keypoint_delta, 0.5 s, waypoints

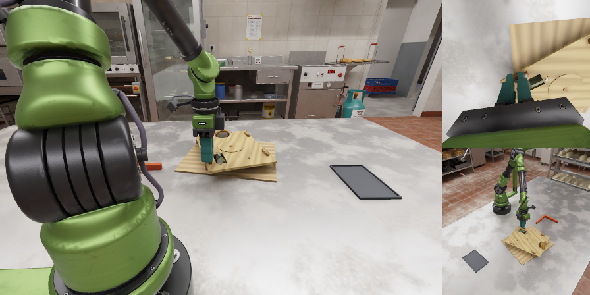R -40 255 492, 0 100 0, 10 0 100, 11. Camera 314, -1 43 90, 100 1 0

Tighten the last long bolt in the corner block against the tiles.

R501501495522500506479500495
